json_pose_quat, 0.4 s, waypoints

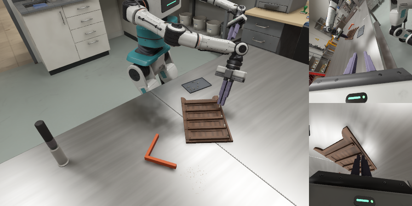R 595 -305 51, -2 -52 -85, 100 -8 2, 6. L 439 282 124, 10 -91 -41, -77 19 -61, 27. Base. Camera 798 -1084 703, -48 61 -64, 82 56 -8
{"right": {"position": [0.595, -0.305, 0.051], "rotation": [0.191, 0.708, 0.653, -0.191], "gripper": 0.006}, "left": {"position": [0.439, 0.282, 0.124], "rotation": [0.193, 0.384, -0.746, 0.510], "gripper": 0.027}, "base": [0.000, 0.000, 0.000]}

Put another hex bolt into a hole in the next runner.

{"right": {"position": [0.595, -0.304, 0.047], "rotation": [0.191, 0.708, 0.653, -0.188], "gripper": 0.000}}
